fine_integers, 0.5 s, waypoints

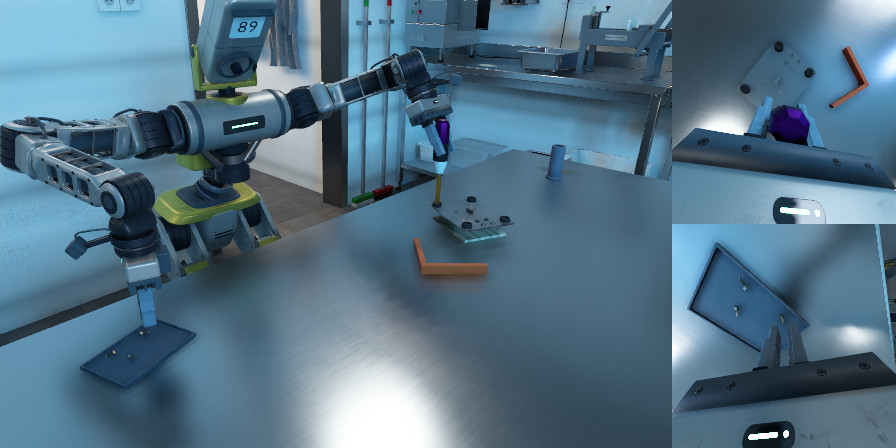R 462 -429 36, 0 0 -100, -96 27 0, 12. L 483 306 183, 51 4 -86, 8 -100 0, 32. Base. Camera 1217 -691 521, -68 61 -40, 67 75 0
46166,-42871,3624,-18986,25014,-36,1178,48295,30574,18275,-30037,-1265,-8336,3241,0,0,0

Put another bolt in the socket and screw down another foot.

46212,-42930,3006,-19022,24963,-68,1178,48365,30651,18187,-30057,-1263,-8261,2237,-2,-1,6
